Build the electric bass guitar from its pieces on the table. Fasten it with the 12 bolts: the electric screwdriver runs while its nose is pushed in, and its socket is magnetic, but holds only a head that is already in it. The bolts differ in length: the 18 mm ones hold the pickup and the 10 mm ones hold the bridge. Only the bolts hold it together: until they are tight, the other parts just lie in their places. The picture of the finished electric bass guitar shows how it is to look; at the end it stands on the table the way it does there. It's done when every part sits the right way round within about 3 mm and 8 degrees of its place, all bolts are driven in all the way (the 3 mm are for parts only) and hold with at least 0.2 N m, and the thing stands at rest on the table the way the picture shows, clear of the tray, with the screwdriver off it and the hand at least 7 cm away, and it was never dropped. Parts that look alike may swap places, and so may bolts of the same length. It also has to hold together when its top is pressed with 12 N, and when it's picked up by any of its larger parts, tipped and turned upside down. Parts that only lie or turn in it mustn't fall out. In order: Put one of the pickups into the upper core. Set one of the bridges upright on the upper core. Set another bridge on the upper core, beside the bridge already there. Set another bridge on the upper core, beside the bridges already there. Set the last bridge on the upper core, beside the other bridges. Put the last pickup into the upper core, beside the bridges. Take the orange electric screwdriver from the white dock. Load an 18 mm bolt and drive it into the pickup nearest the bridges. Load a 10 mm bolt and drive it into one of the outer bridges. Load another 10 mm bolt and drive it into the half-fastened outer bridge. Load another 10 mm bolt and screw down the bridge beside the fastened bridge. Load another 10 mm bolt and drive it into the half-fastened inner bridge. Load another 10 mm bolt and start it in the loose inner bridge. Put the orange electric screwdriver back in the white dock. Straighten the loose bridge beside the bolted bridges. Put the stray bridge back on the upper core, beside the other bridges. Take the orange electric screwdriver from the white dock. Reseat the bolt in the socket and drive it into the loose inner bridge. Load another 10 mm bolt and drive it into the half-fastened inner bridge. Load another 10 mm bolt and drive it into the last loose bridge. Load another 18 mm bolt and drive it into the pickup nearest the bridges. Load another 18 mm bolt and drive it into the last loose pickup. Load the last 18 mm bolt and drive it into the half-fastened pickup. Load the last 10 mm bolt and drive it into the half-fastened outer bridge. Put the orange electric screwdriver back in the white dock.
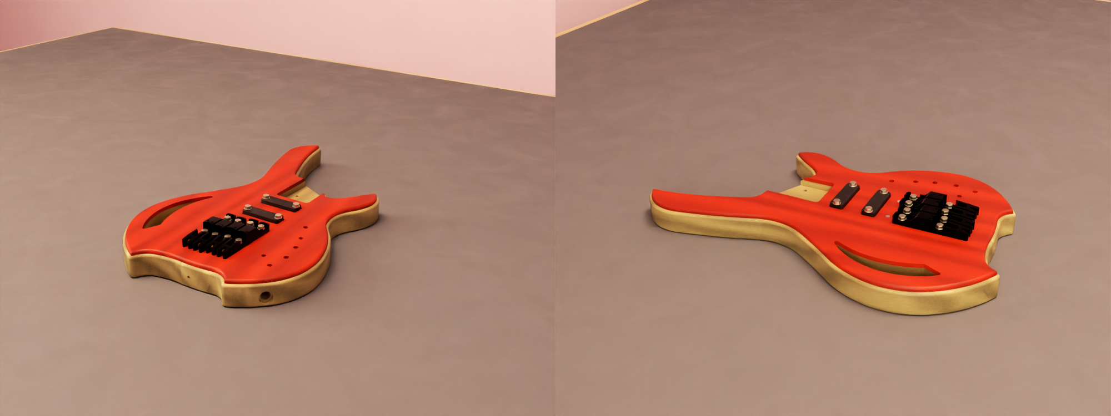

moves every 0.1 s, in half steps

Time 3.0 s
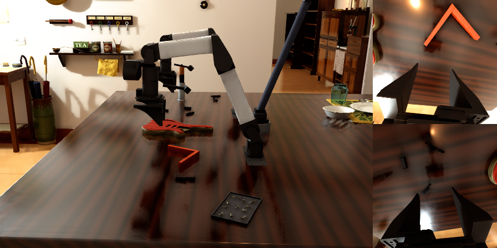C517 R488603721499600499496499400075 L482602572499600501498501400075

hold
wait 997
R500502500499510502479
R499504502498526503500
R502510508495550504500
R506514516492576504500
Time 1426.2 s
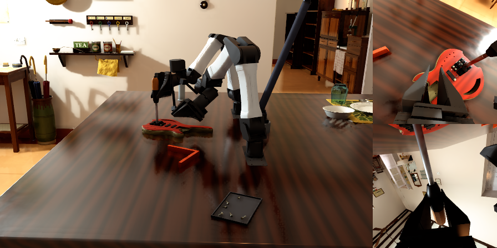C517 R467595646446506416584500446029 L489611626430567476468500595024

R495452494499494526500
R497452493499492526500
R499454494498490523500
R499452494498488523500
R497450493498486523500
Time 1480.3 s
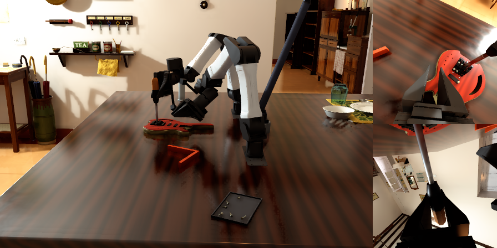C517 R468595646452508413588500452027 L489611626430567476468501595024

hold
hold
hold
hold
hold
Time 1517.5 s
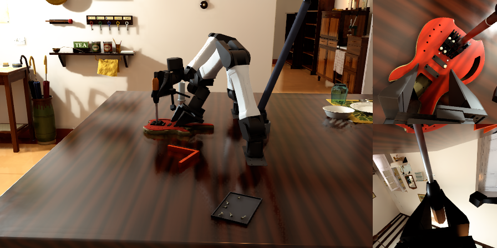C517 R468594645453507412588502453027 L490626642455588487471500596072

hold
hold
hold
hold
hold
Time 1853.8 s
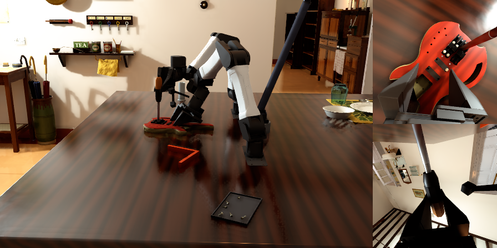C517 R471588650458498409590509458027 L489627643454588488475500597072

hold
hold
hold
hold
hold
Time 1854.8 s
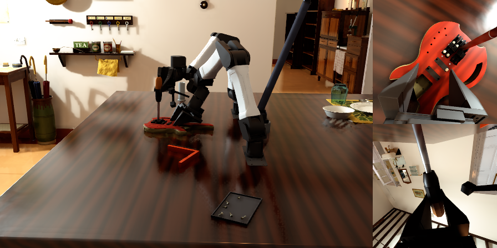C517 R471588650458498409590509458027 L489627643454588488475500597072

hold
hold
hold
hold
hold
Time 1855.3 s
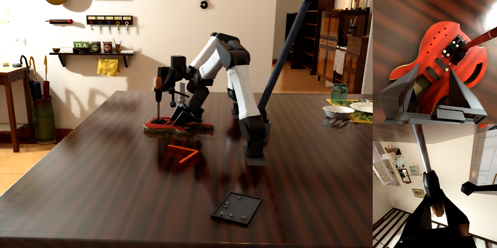C517 R471588650458498409590509458027 L489627643454588488475500597072

hold
hold
hold
hold
hold
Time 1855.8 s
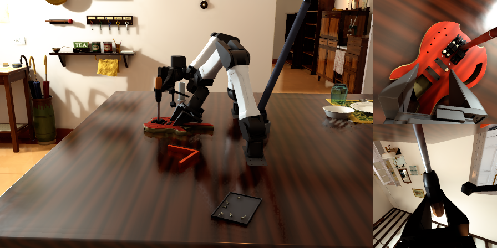C517 R471588650458498409590510458027 L489627643454588488475500597072

hold
hold
hold
hold
hold
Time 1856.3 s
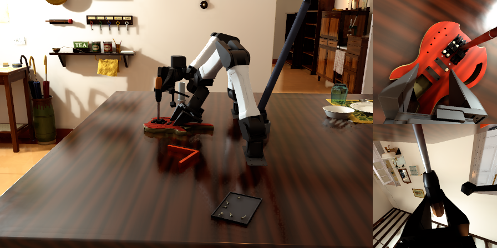C517 R471588650458498409590509458027 L489627644454588488475500597072

hold
hold
hold
hold
hold
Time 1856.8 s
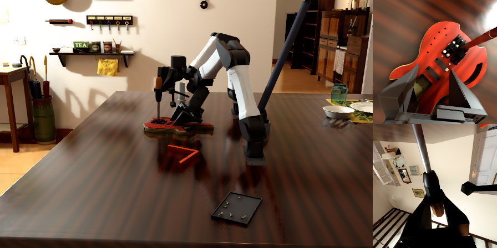C517 R471587650458498409590509458027 L489627644454588488475500597072

hold
hold
hold
R529422479
hold
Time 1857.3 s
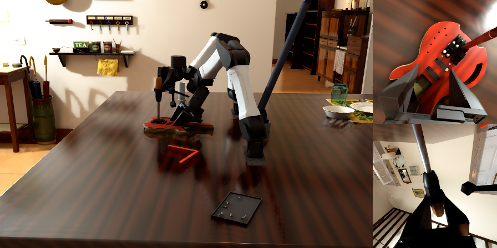C517 R471587650458498409590509458027 L489627644454588488475500597072

hold
hold
hold
hold
hold
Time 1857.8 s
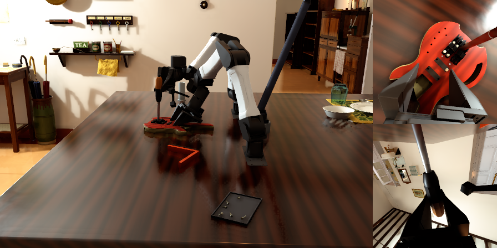C517 R471587650458498409590509458027 L489627644454588488475500597072

hold
hold
hold
hold
hold
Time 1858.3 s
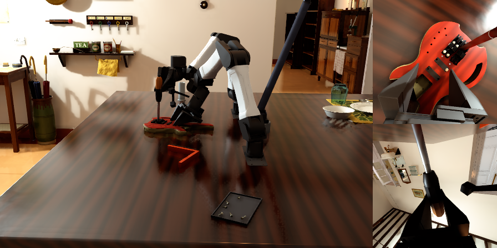C517 R471587650458498409590509458027 L489627644454588488475500597072

hold
hold
hold
hold
hold
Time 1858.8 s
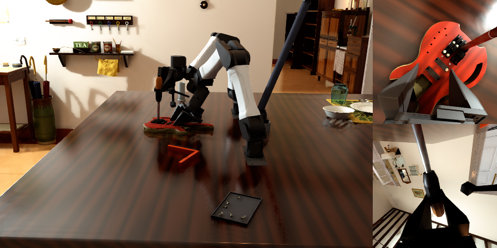C517 R471587650458498409590510458027 L489627644454588488475500597072

hold
hold
hold
hold
hold
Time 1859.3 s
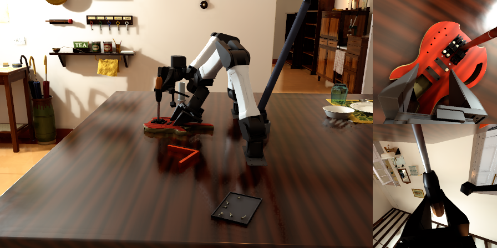C517 R471587650458498409590510458027 L489627644454588488475500597072

hold
hold
hold
hold
hold
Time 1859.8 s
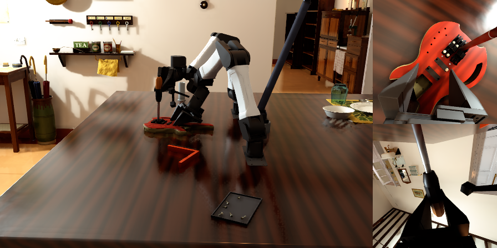C517 R471587650458498409590510458027 L489627644454588488475500597072

hold
hold
hold
hold
hold
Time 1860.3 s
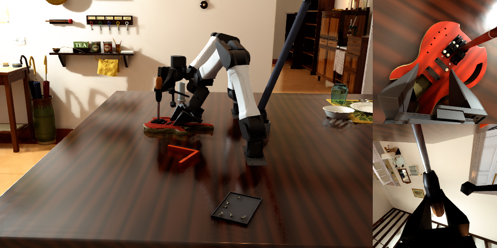C517 R471587650458498409590510458027 L489627644454588488475500597072

hold
hold
hold
hold
hold
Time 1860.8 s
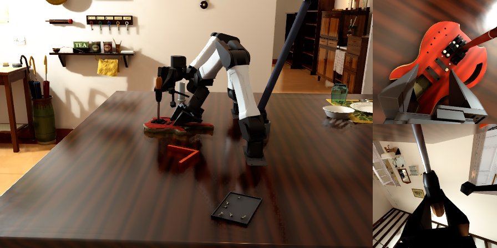C517 R471587650458498409590509458027 L489627644454588488475500597072

hold
hold
hold
hold
hold
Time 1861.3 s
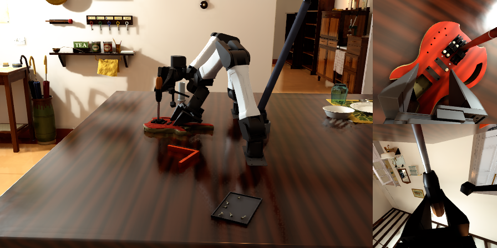C517 R471587650458498409590510458027 L489627644454588488475500597072

hold
hold
hold
hold
hold
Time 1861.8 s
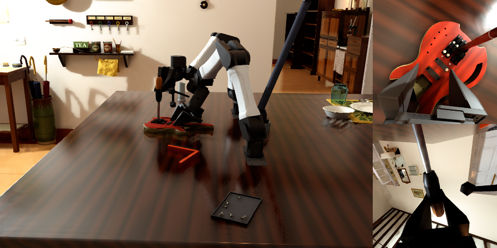C517 R471587650458498409590510458027 L489627644454588488475500597072

hold
hold
hold
hold
hold
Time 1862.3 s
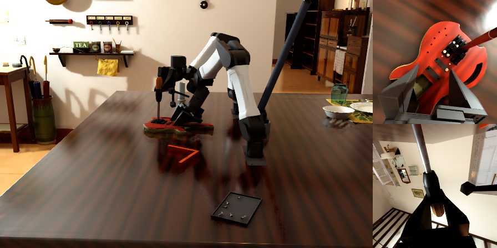C517 R471587650458498409590510458027 L489627644454588488475500597072

hold
hold
hold
hold
hold
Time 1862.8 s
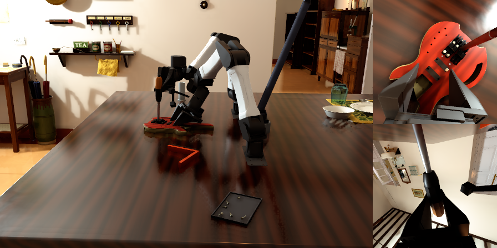C517 R471587650458498409590510458027 L489627644454588488475500597072

hold
hold
hold
hold
hold
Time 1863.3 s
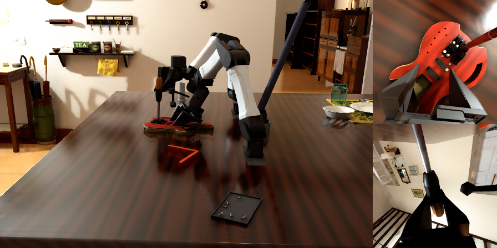C517 R471587650458498409590510458027 L489627644454588488475500597072

hold
hold
hold
hold
hold
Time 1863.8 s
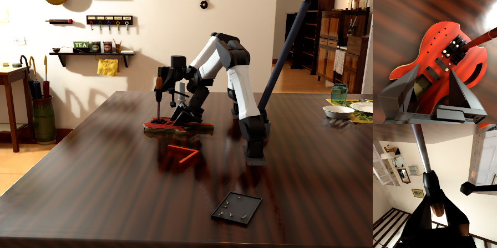C517 R471588650458498409590510458027 L489627644454588488475500597072

hold
hold
hold
hold
hold
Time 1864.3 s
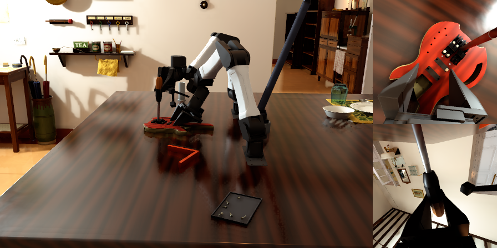C517 R471588650458498409590510458027 L489627644454588488475500597072

hold
hold
hold
hold
hold
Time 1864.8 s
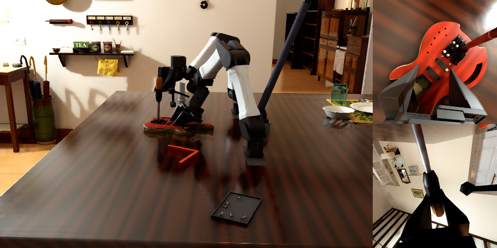C517 R471588650458498409590510458027 L489627644454588488475500597072

hold
hold
hold
hold
hold
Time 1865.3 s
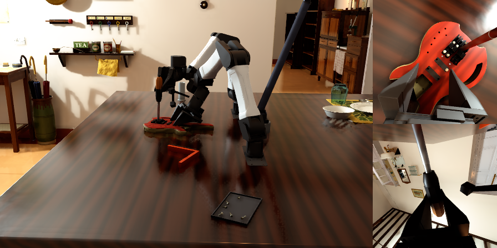C517 R471588650458498409590510458027 L489627644454588488475500597072

hold
hold
hold
hold
hold
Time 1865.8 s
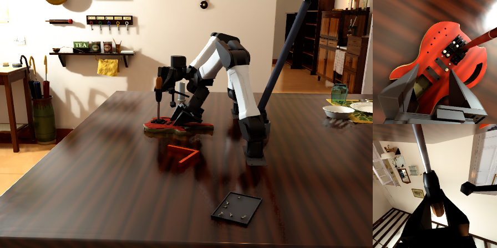C517 R471588650458498409590510458027 L489627644454588488475500597072

hold
hold
hold
hold
hold
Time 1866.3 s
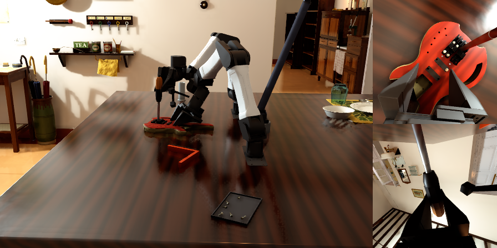C517 R471588650458498409590510458027 L489627644454588488475500597072

hold
hold
hold
hold
hold
